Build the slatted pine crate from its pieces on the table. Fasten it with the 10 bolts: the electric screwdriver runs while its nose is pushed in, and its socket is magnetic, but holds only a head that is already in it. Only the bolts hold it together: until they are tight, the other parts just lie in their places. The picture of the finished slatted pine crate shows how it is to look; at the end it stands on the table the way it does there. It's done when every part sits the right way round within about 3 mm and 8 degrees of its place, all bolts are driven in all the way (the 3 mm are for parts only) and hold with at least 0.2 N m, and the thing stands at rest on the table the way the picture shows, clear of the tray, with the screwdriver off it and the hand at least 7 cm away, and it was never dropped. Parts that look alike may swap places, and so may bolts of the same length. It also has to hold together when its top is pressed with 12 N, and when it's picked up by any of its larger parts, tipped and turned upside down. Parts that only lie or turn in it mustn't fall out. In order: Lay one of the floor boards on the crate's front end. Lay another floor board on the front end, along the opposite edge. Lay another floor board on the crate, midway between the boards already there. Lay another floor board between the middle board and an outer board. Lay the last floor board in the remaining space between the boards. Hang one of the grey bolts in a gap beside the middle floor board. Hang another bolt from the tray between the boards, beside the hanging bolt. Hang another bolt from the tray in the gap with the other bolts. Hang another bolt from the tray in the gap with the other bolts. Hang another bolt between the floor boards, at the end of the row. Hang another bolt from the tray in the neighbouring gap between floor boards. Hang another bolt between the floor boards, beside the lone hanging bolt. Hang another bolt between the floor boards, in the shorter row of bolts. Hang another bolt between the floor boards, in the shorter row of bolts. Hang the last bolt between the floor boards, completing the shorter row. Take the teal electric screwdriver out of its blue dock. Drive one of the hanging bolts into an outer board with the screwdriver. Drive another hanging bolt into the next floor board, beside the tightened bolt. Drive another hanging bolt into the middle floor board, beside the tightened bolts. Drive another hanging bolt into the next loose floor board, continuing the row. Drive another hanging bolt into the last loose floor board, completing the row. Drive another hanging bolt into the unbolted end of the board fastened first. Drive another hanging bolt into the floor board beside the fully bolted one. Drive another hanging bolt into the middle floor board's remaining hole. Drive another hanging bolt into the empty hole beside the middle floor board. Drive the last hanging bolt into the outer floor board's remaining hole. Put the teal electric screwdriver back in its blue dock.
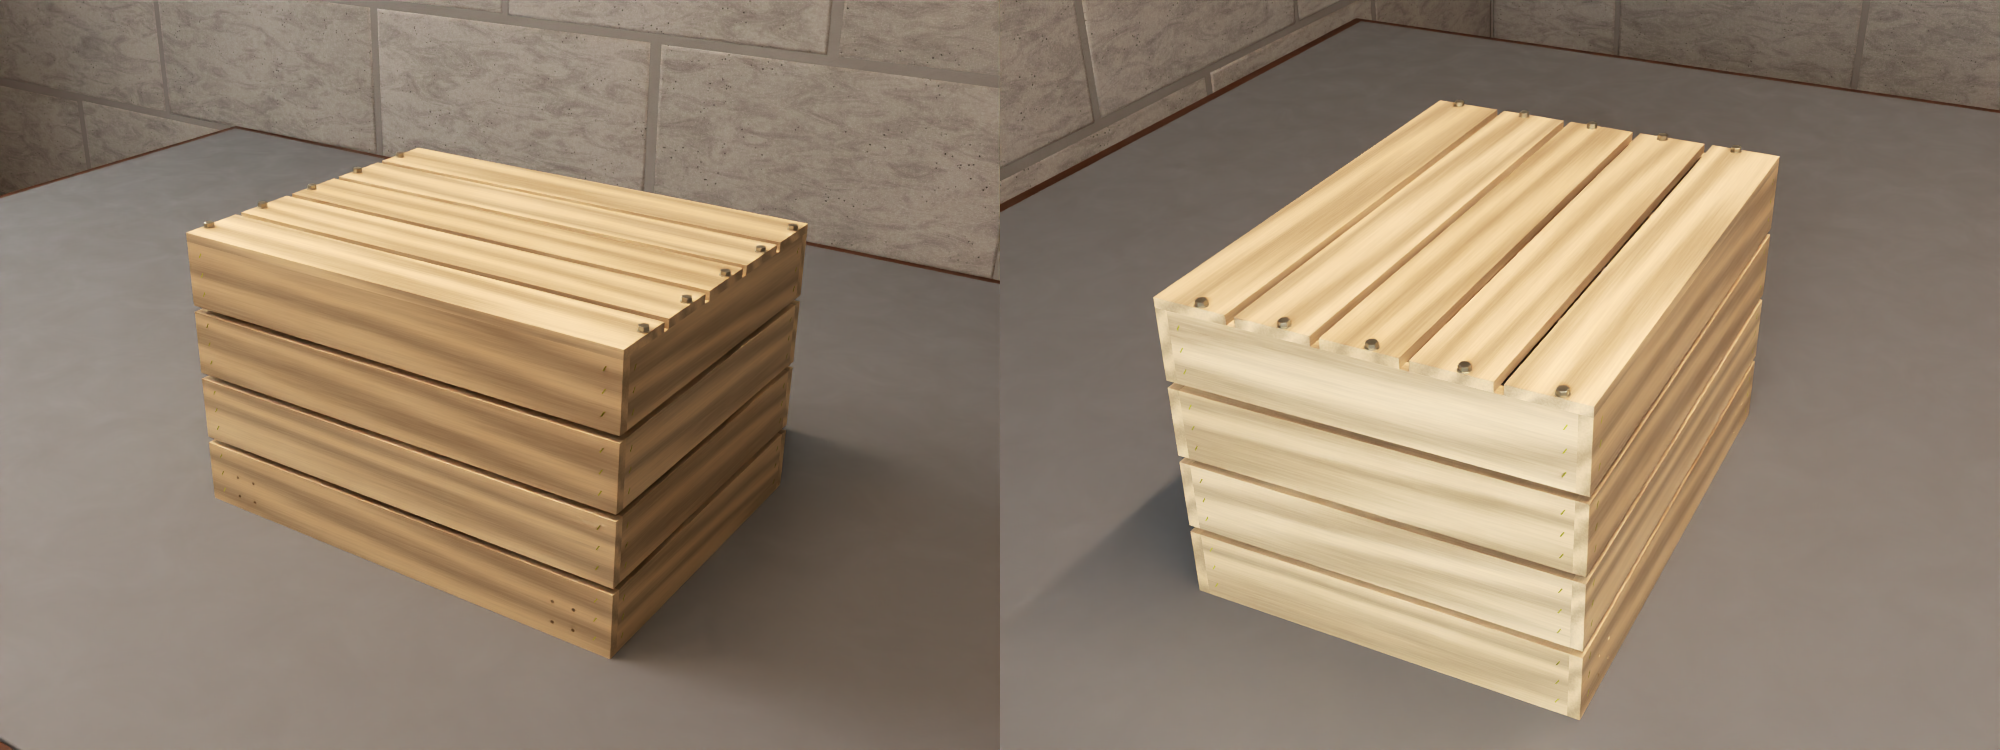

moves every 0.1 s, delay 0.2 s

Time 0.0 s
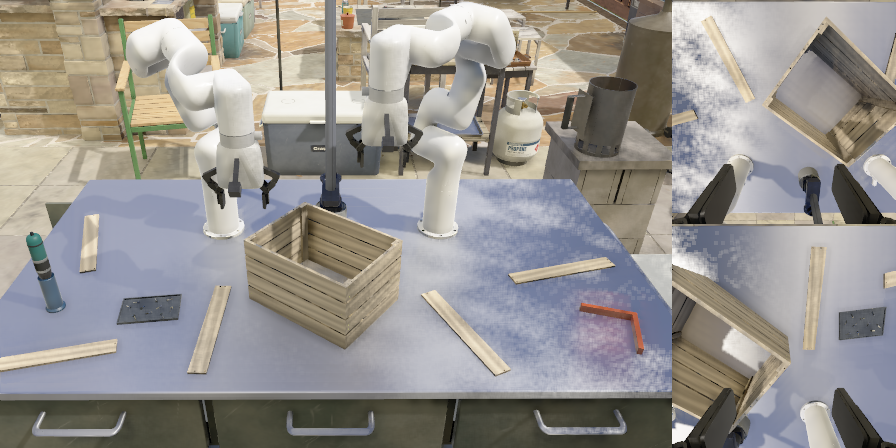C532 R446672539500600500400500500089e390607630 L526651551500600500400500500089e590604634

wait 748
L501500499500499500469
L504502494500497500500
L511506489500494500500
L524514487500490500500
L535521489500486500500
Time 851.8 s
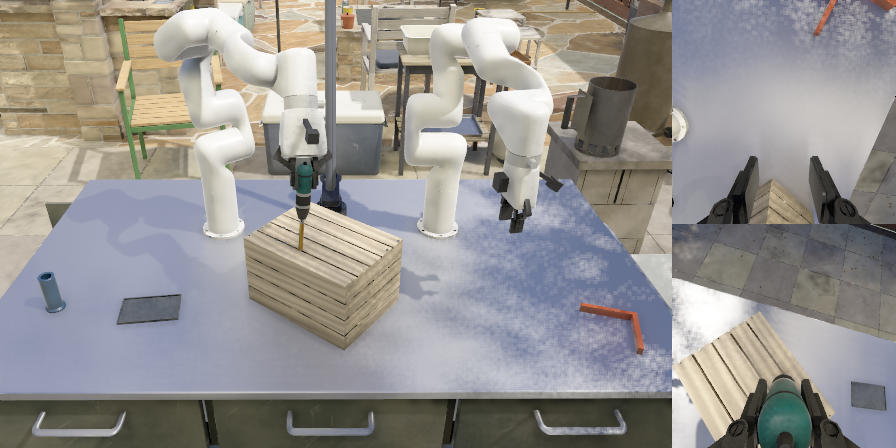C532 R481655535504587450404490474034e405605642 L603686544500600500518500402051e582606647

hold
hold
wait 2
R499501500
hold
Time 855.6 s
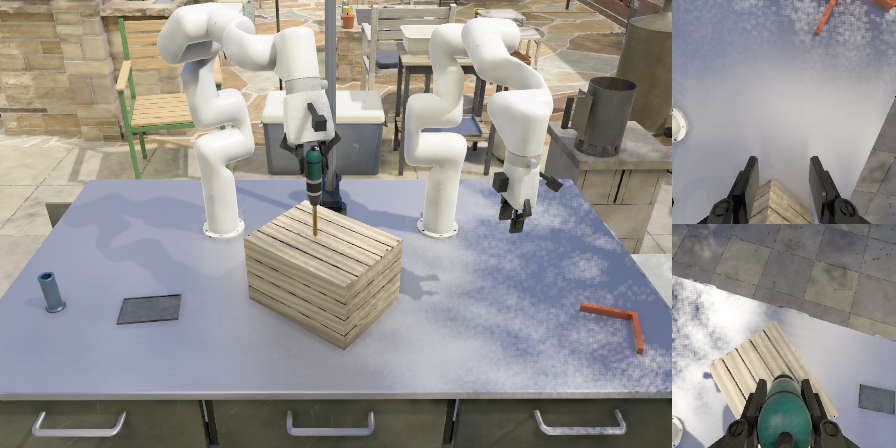C532 R490643528513591460405500468034e412603632 L603686544500600500518500402051e582606647

R550503490499494499500
R545507492499494499500
R534514492499496499500
R522517494500497500500
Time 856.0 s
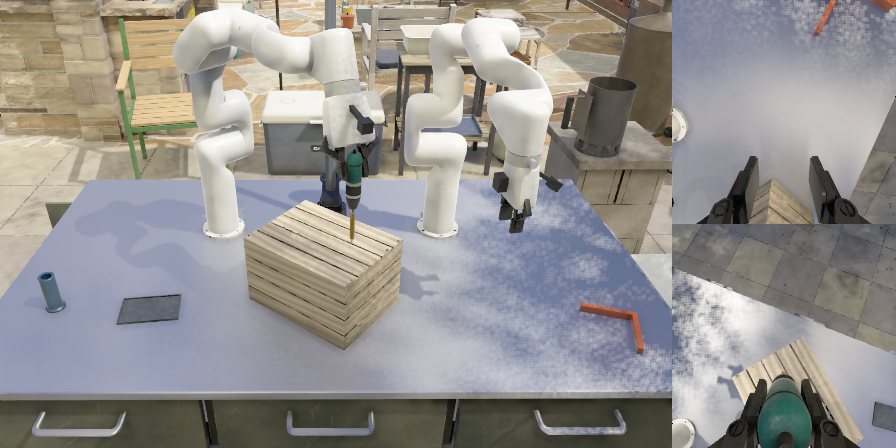C532 R511643524516591461408499461034e424605619 L603686544500600500518500402051e582606647

R510511498
R503503500
R500502501
hold
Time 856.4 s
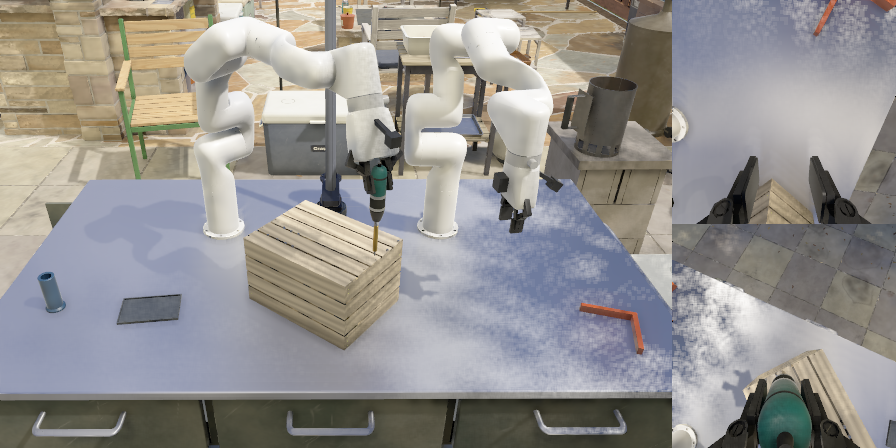C532 R522649521517591461410499457034e430607613 L603686544500600500518500402051e582606647

hold
hold
hold
hold
hold
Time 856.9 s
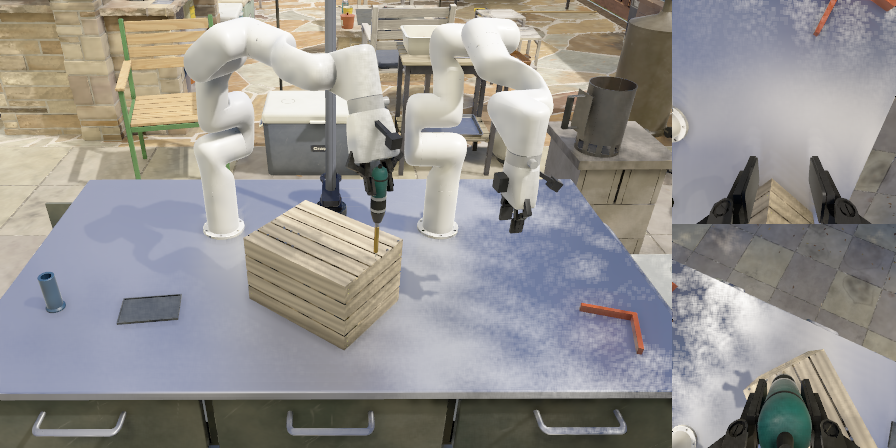C532 R522650522518591461410499457034e430607613 L603686544500600500518500402051e582606647

hold
hold
hold
hold
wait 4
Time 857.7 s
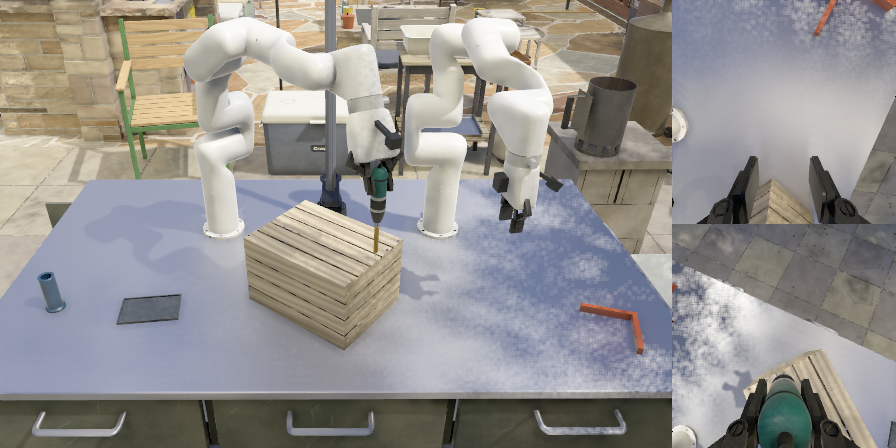C532 R522650522518591461410499457034e430607613 L603686544500600500518500402051e582606647

hold
hold
hold
hold
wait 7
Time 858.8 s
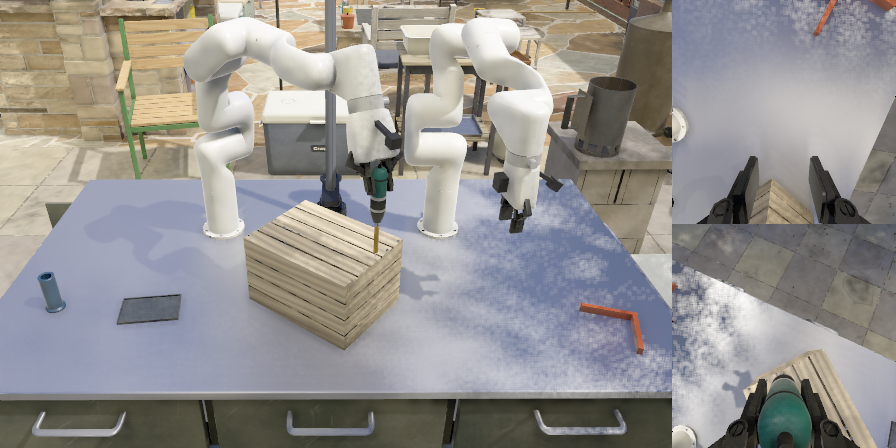C532 R522650522518591461410499457034e430607613 L603686544500600500518500402051e582606647

hold
hold
hold
hold
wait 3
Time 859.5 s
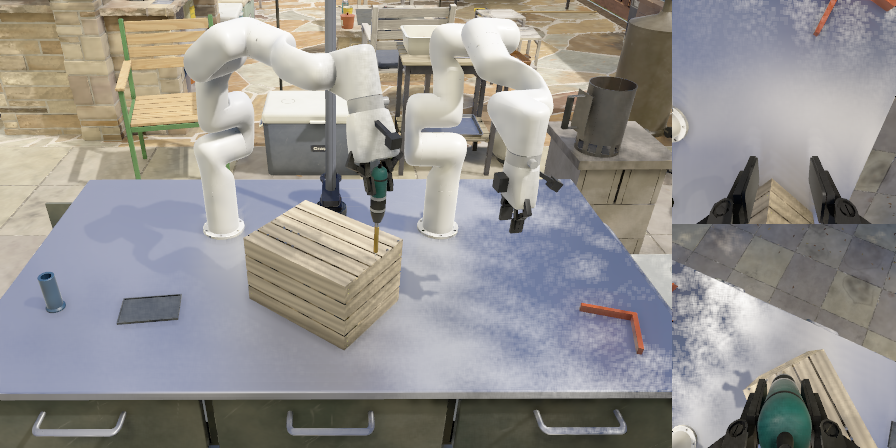C532 R522650522518591461410499457034e430607613 L603686544500600500518500402051e582606647

hold
hold
hold
hold
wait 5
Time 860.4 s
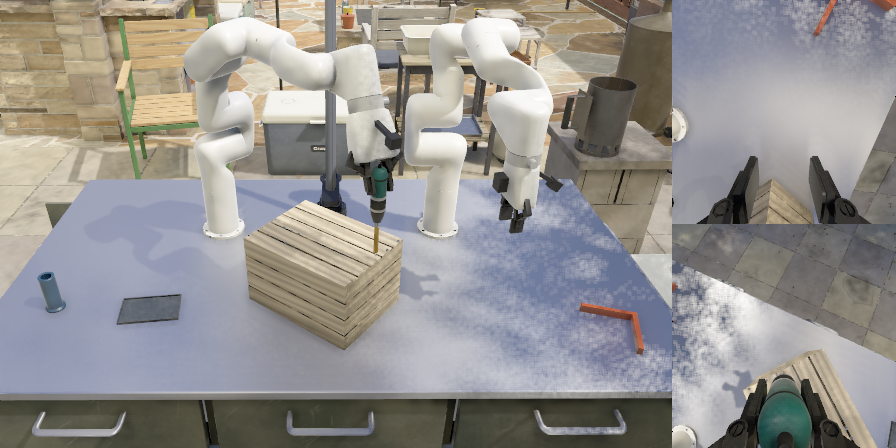C532 R522650522518591461410499457034e430607613 L603686544500600500518500402051e582606647

hold
hold
hold
hold
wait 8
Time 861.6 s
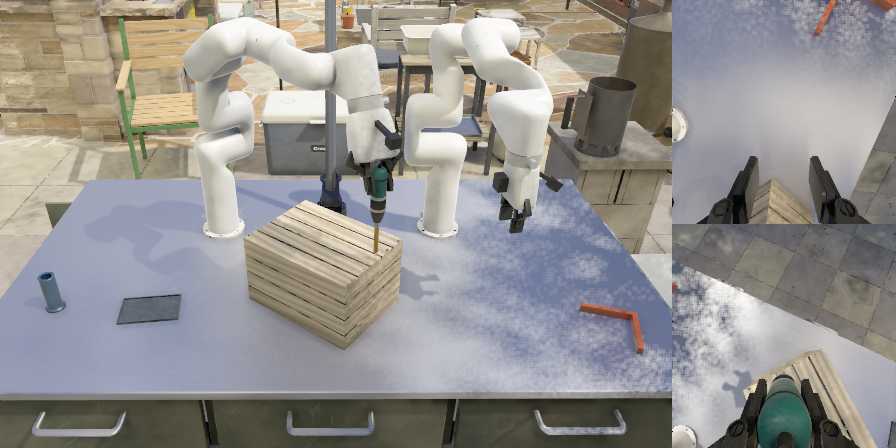C532 R522650522518591461410499457034e430607613 L603686544500600500518500402051e582606647

hold
hold
hold
hold
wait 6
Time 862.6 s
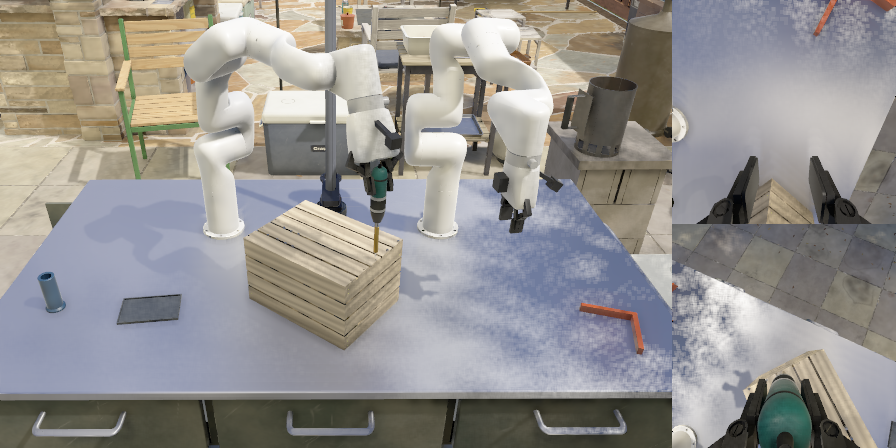C532 R522650522518591461410499457034e430607613 L603686544500600500518500402051e582606647

hold
hold
hold
hold
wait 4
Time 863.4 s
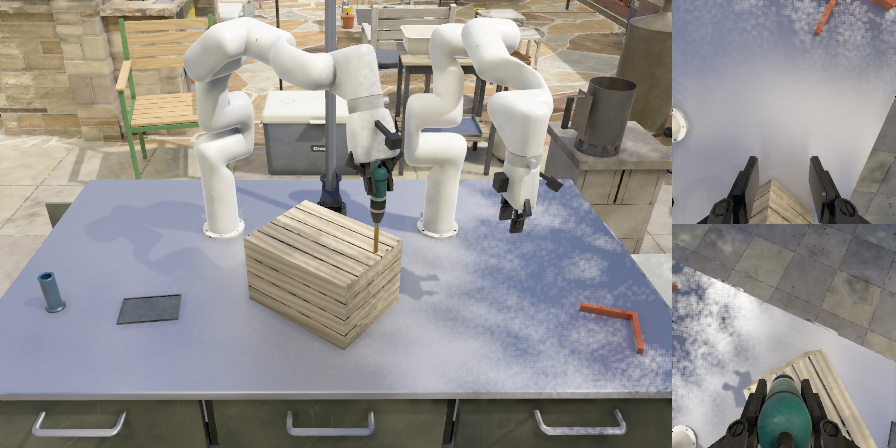C532 R522650522518591461410499457034e430607613 L603686544500600500518500402051e582606647

hold
hold
hold
hold
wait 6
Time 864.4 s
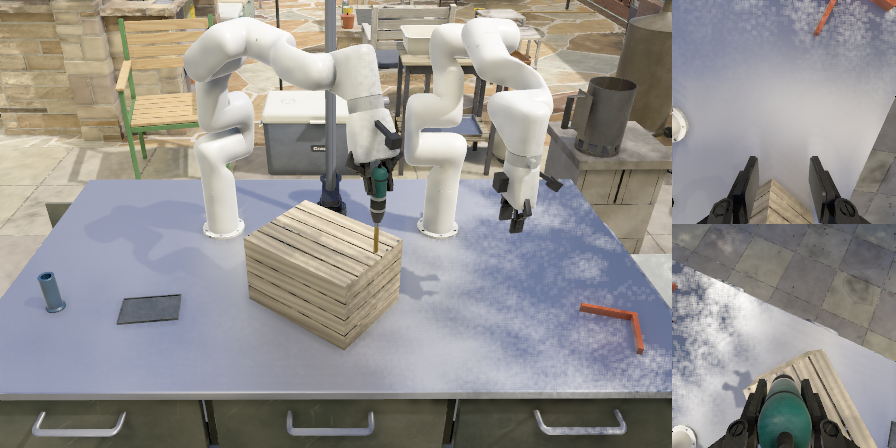C532 R522650522518591461410499457034e430607613 L603686544500600500518500402051e582606647

hold
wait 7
R500501501
R500503501
R500503500
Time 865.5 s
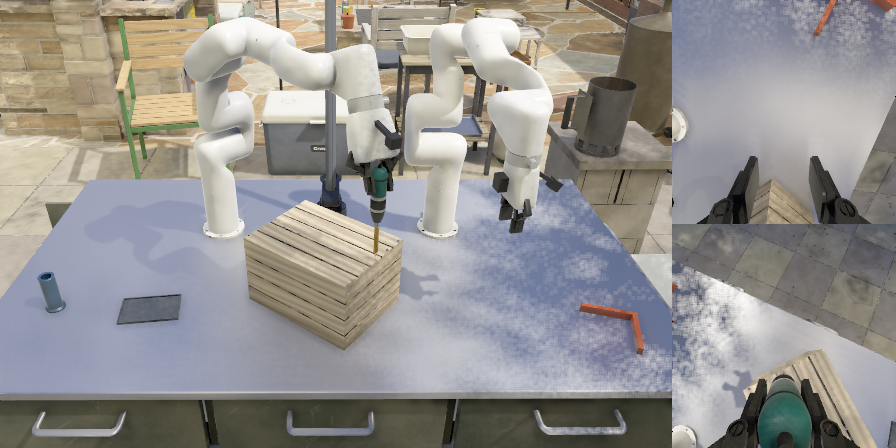C532 R522650522518591461410499457034e430607613 L603686544500600500518500402051e582606647

R500502499
R500502500
R500503500
R500501500
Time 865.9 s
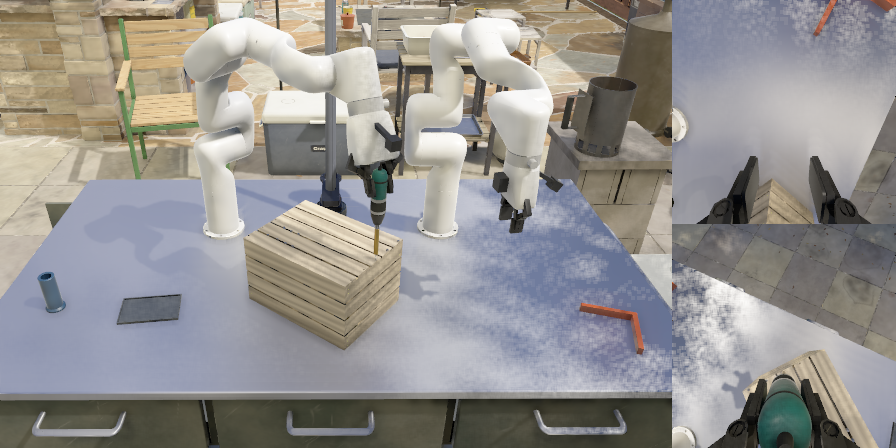C532 R522651522518590461410499457034e429607613 L603686544500600500518500402051e582606647

R499500499
R500500500
hold
R501500502
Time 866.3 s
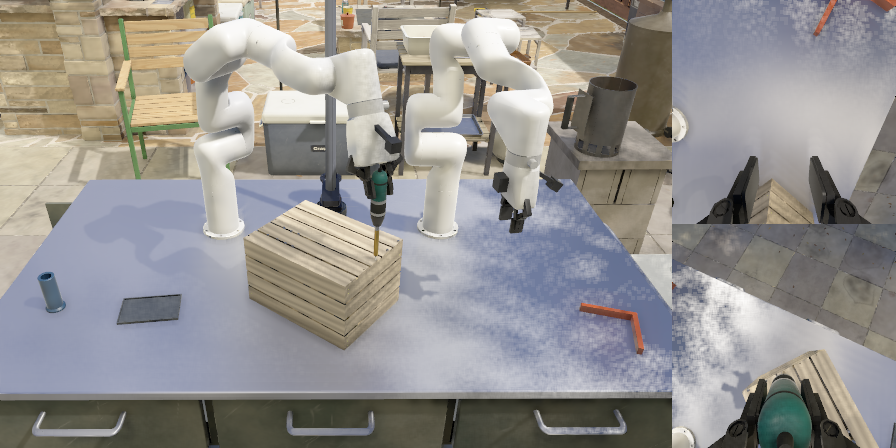C532 R522652521518591461410499457034e429607613 L603686544500600500518500402051e582606647

R500500502
R499500501
R499500499
R500501499
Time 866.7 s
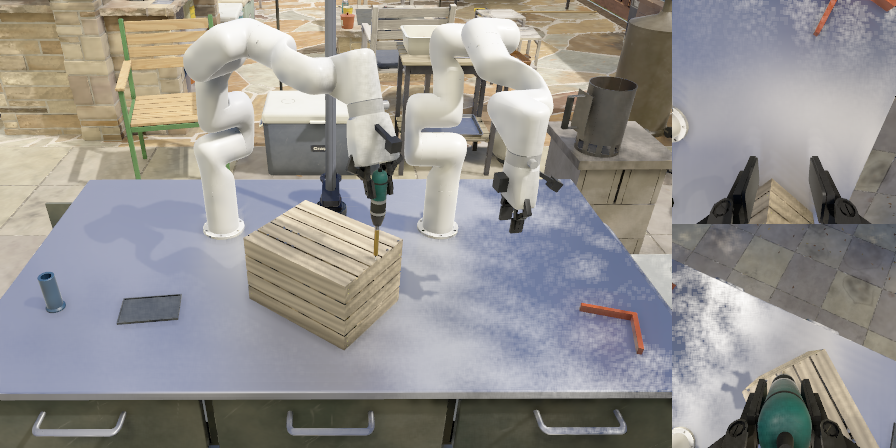C532 R522652522518590461410499457034e429607613 L603686544500600500518500402051e582606647

R501501499
R501502500
R500503500
hold
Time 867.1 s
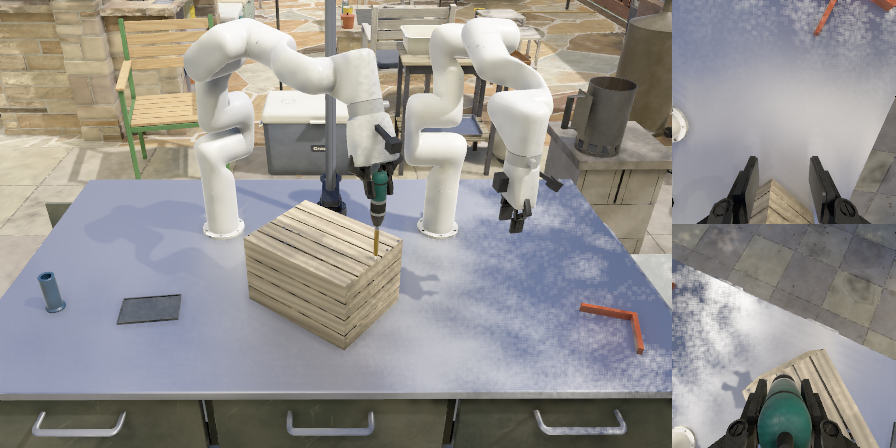C532 R522652522517591462410499457034e430607613 L603686544500600500518500402051e582606647

R500503499
R500503499
hold
hold
hold
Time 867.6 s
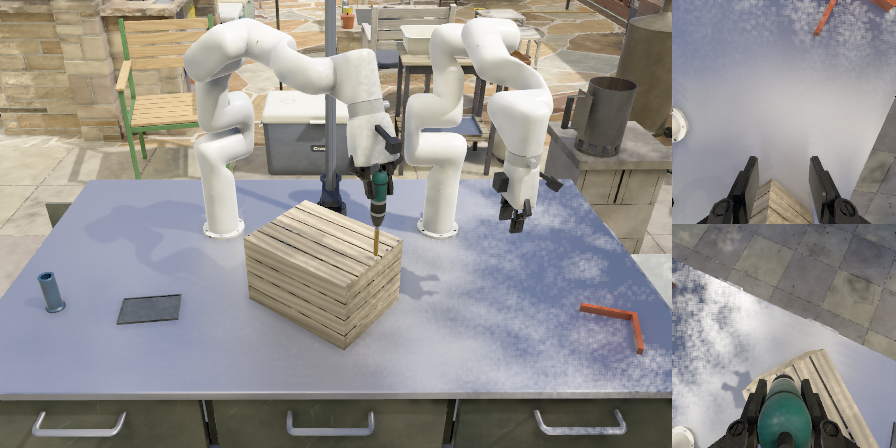C532 R522652522517591462410499457034e430607613 L603686544500600500518500402051e582606647

hold
hold
hold
hold
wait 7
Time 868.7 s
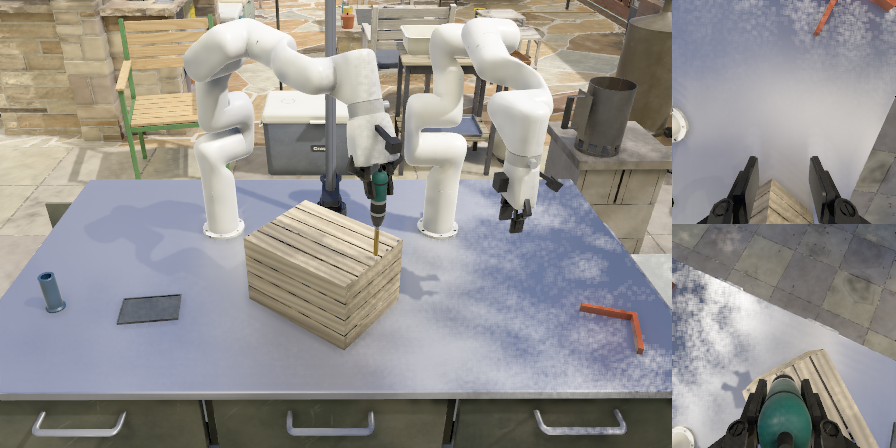C532 R522652522518591462410499457034e430607613 L603686544500600500518500402051e582606647

hold
hold
hold
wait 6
R500502499
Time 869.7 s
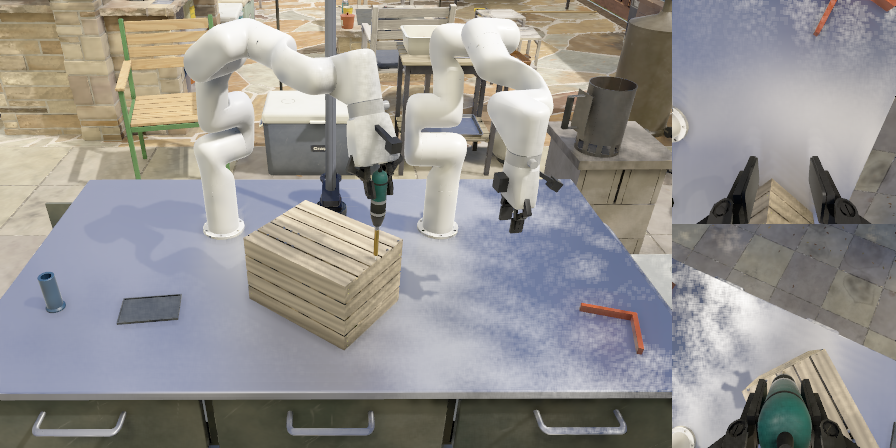C532 R522652522518591462410499457034e430607613 L603686544500600500518500402051e582606647

R501498499
R501497499
R501498500
R500499500499500499500
hold
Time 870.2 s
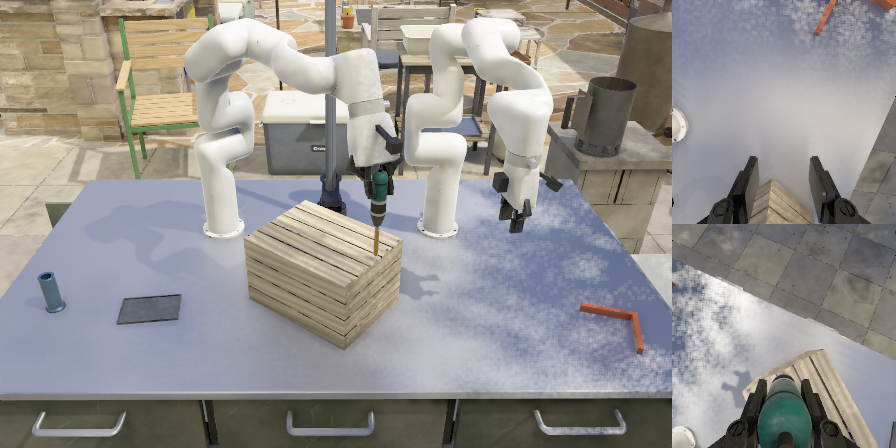C532 R522652521517591462410499457034e430607613 L603686544500600500518500402051e582606647

R500499499
R501498500
R501498501
R501499502
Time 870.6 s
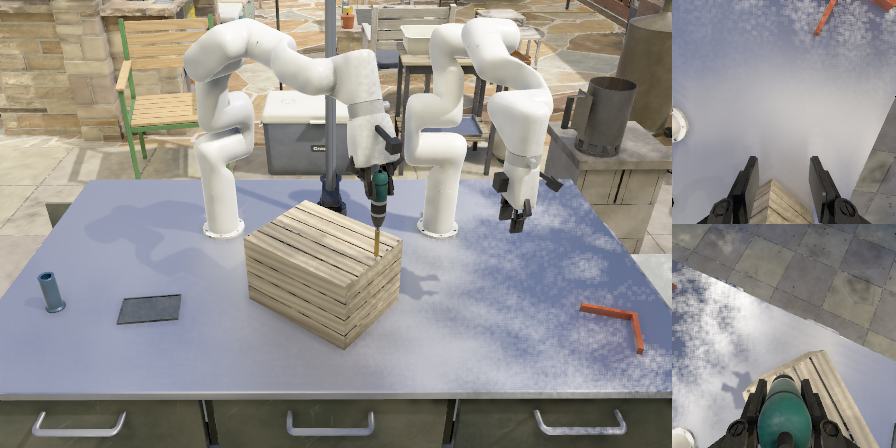C532 R522652521518590461410499457034e430607613 L603686544500600500518500402051e582606647

R500500502
R499500501
R498499499
R499499499
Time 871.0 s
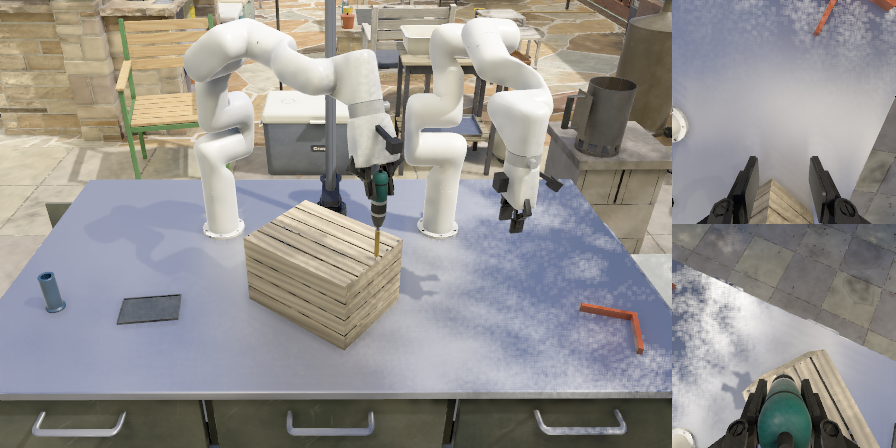C532 R523652522518590461410499457034e430607613 L603686544500600500518500402051e582606647

R500499499
R501500499
hold
R500500500
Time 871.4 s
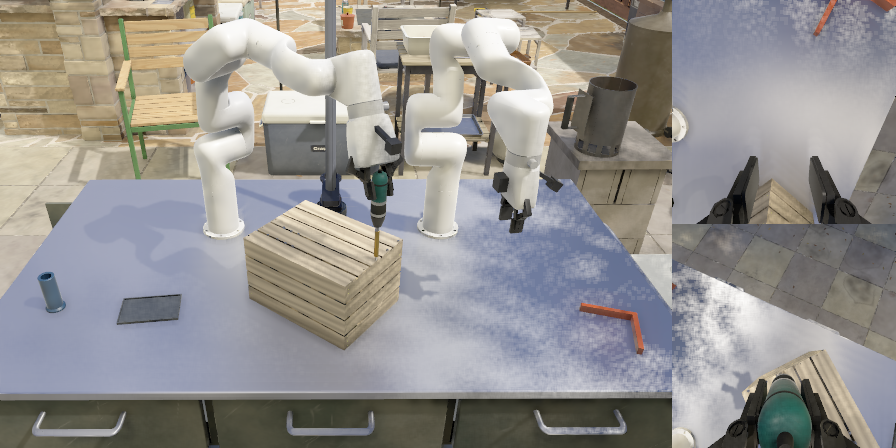C532 R522652521518590461410499457034e429607613 L603686544500600500518500402051e582606647

hold
hold
hold
hold
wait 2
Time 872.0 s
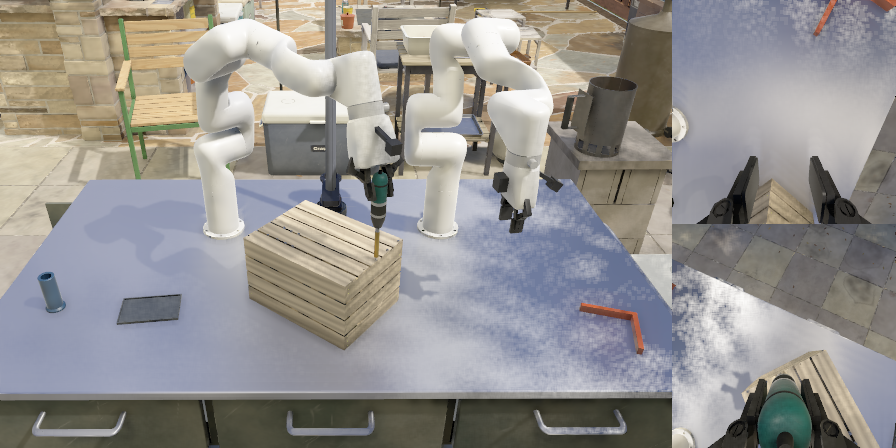C532 R522653521518590461410499457034e430607613 L603686544500600500518500402051e582606647

hold
hold
hold
hold
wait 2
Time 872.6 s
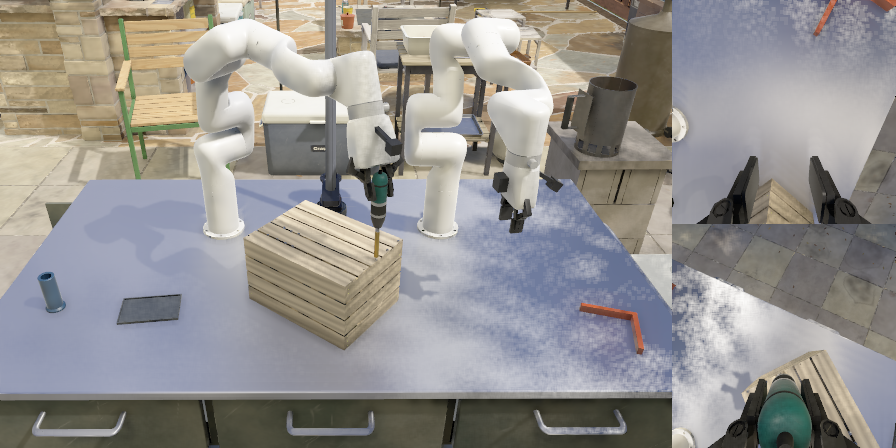C532 R522653521518590461410499457034e430607613 L603686544500600500518500402051e582606647

hold
hold
hold
hold
hold
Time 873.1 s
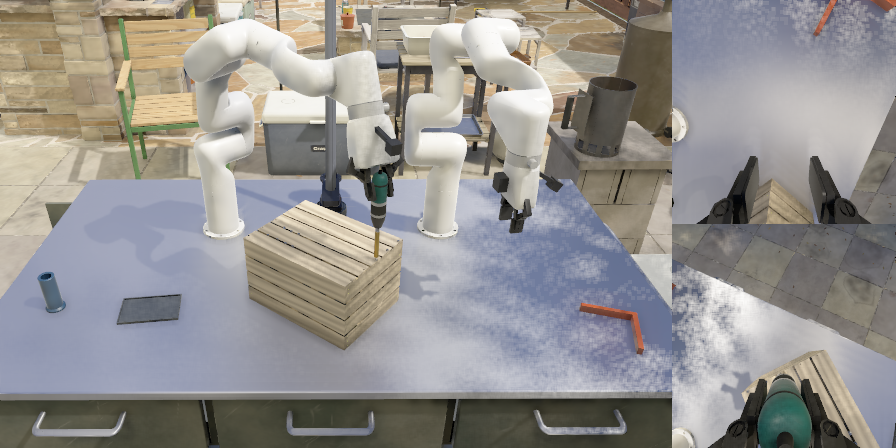C532 R522653521518590461410499457034e430607613 L603686544500600500518500402051e582606647

hold
hold
hold
hold
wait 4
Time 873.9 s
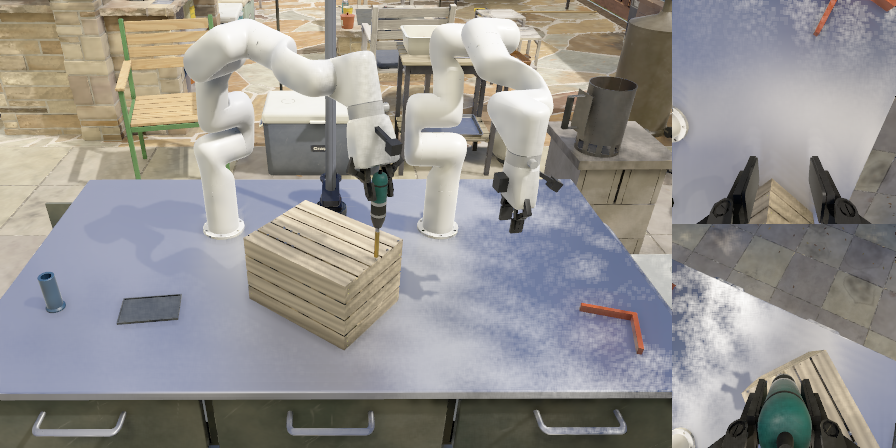C532 R522653521518590461410499457034e430607613 L603686544500600500518500402051e582606647

hold
hold
hold
hold
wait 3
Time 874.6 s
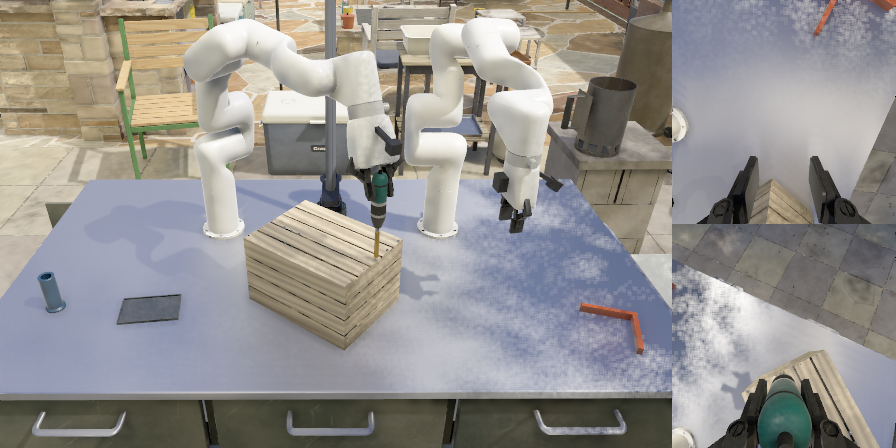C532 R522653521518590461410499457034e430607613 L603686544500600500518500402051e582606647

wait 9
R500501501
R500503501
R500505501
R500505500
R500508500
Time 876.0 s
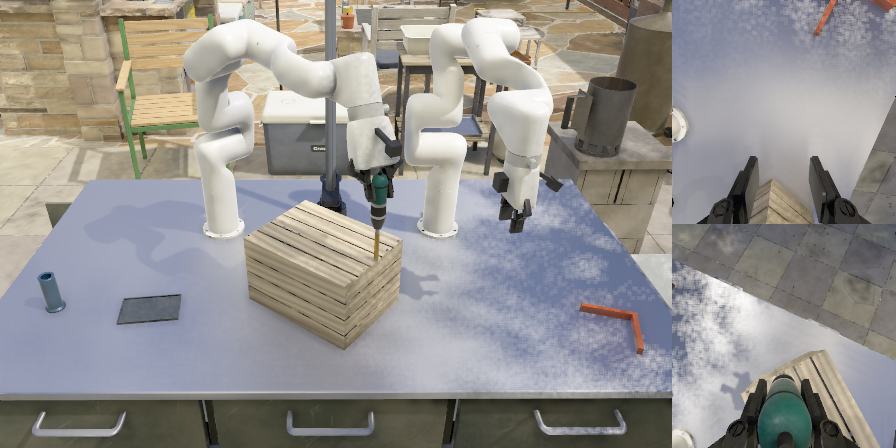C532 R522654521518590461410499457034e429607613 L603686544500600500518500402051e582606647

R500510500
hold
hold
R500508500
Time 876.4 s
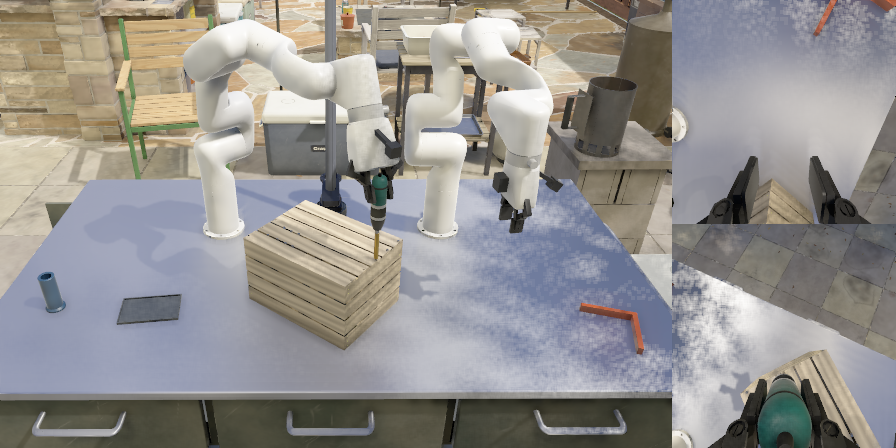C532 R522654522518590461410499457034e429607613 L603686544500600500518500402051e582606647

hold
hold
hold
hold
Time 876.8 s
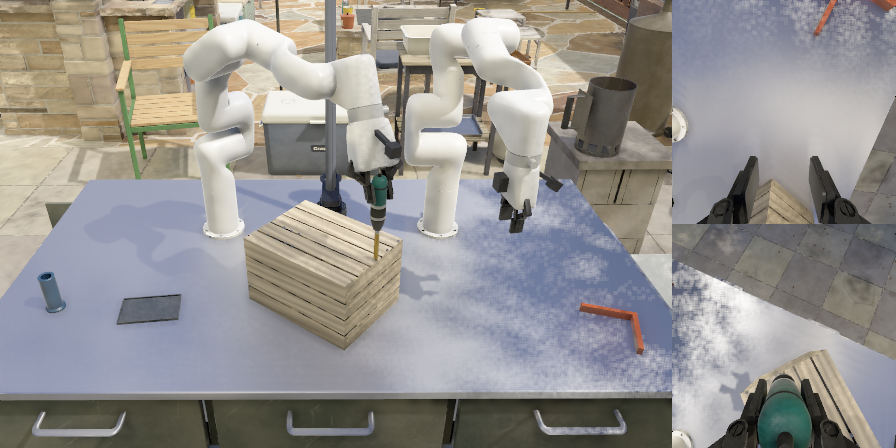C532 R522655522518590461410499457034e429607613 L603686544500600500518500402051e582606647

hold
R500508500
hold
hold
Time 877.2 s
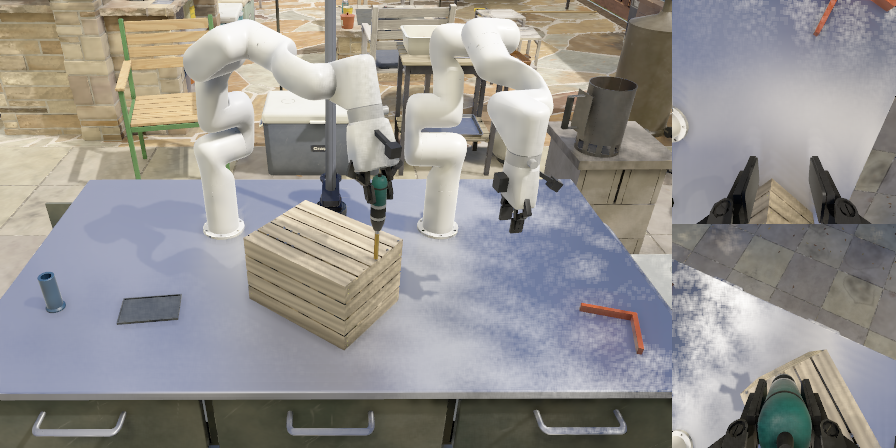C532 R522655522518590461410499457034e429607613 L603686544500600500518500402051e582606647

hold
hold
hold
R501508500
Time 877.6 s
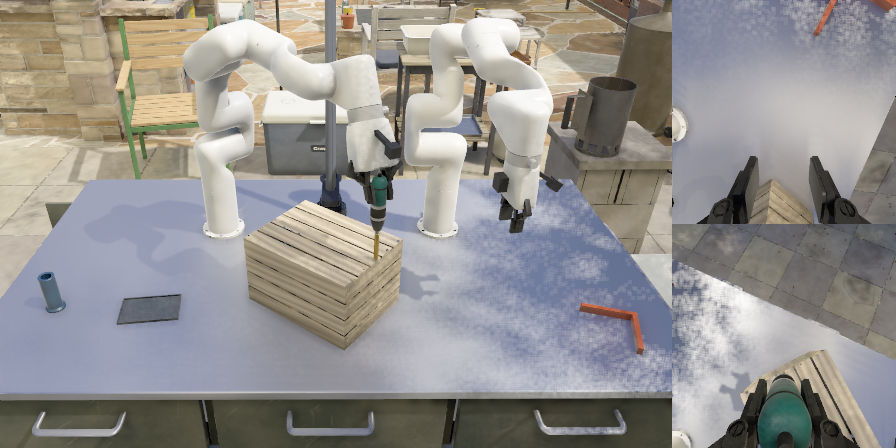C532 R522655522518590461410499457034e429607613 L603686544500600500518500402051e582606647

hold
hold
hold
R500508501
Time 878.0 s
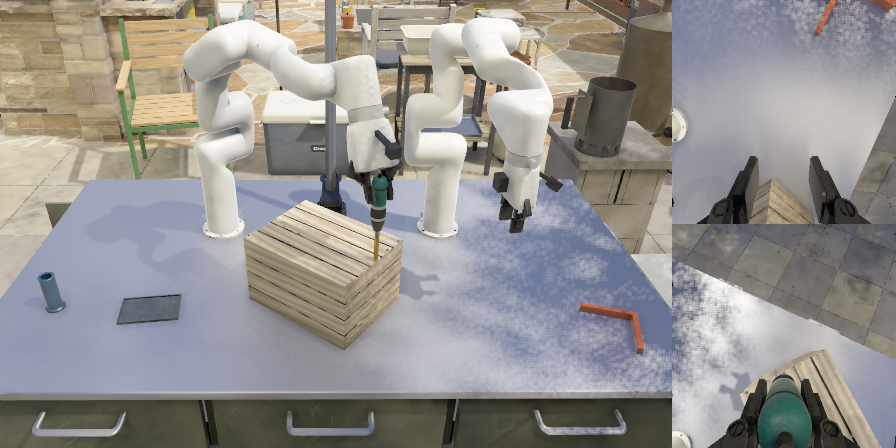C532 R522655522518590461410499457034e429607613 L603686544500600500518500402051e582606647

hold
R500508500
hold
R500509500
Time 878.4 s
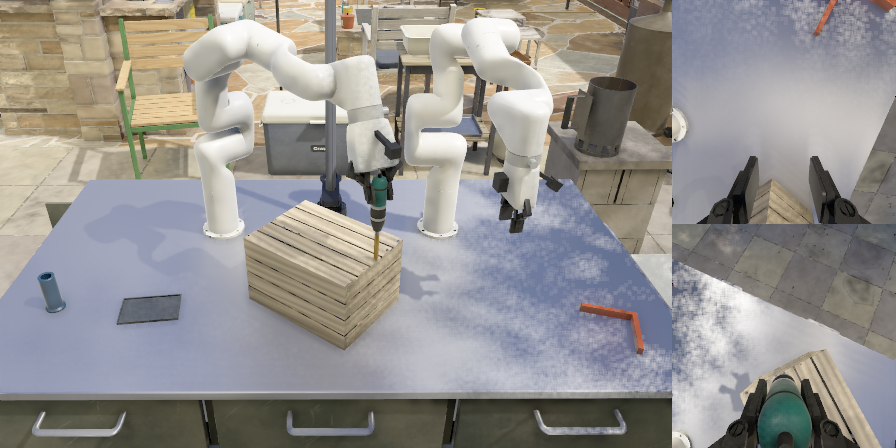C532 R522655522518590460410499457034e429607613 L603686544500600500518500402051e582606647

hold
hold
R501508500
hold
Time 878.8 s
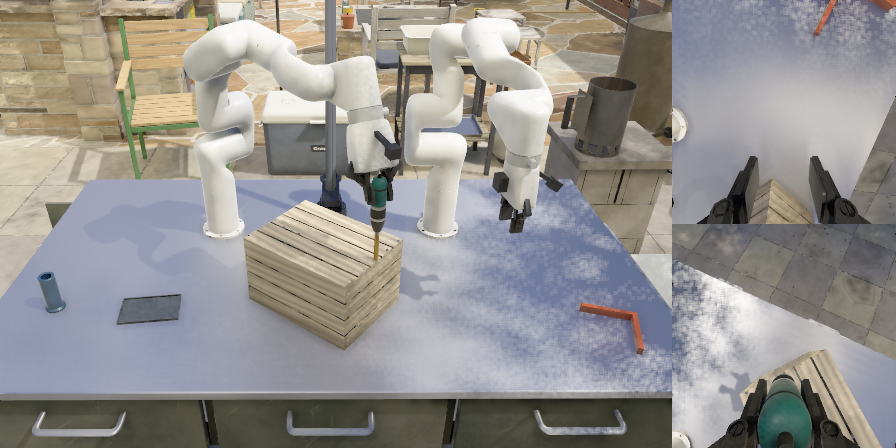C532 R522655522518590461410499457034e429607613 L603686544500600500518500402051e582606647

hold
hold
hold
hold
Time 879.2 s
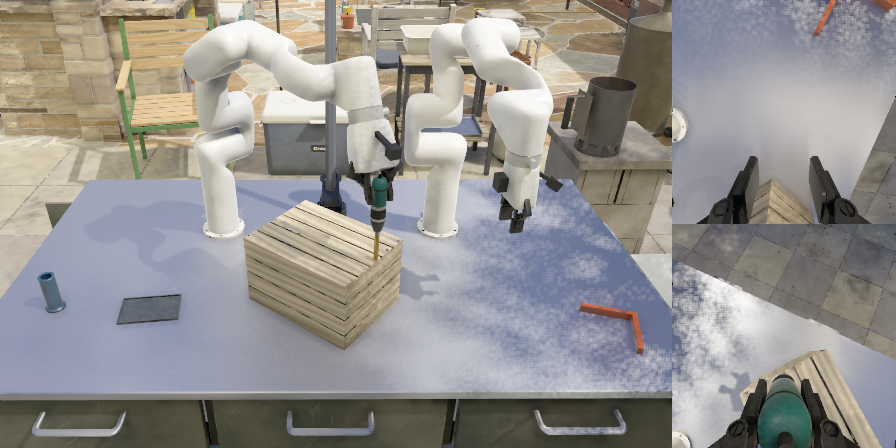C532 R522656522518590461410499457034e429607613 L603686544500600500518500402051e582606647

hold
R500509501
hold
hold
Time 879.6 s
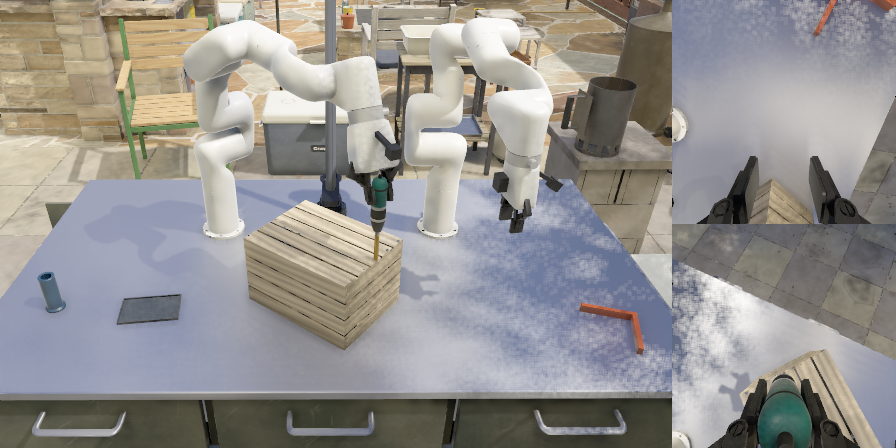C532 R522656522518590461410499457034e429607613 L603686544500600500518500402051e582606647

hold
R500508500
R500508499
hold
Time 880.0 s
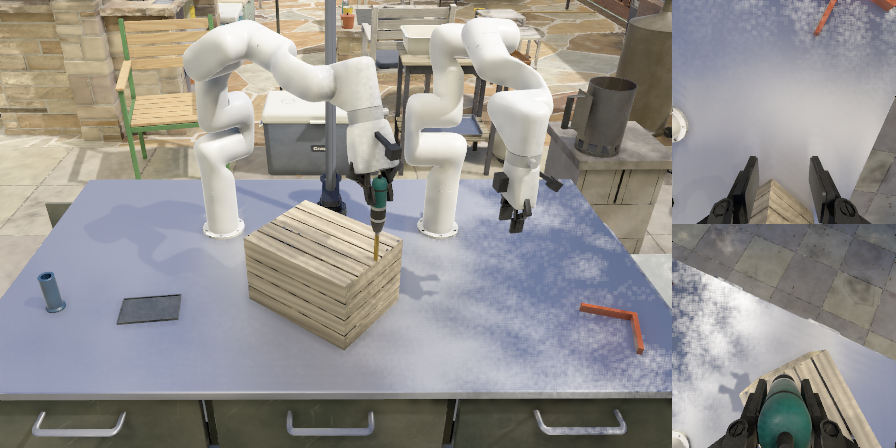C532 R522656522518590461410499456034e429607613 L603686544500600500518500402051e582606647

hold
hold
hold
R500509500
